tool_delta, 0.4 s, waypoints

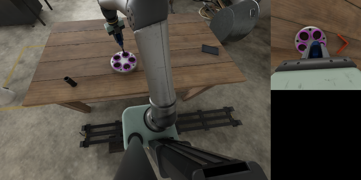R -112 439 583, 13 99 7, 88 -15 46, 33. Base. Camera 631, 0 91 40, 100 0 0

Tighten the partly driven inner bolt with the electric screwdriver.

R497503499504500500490 B500500500
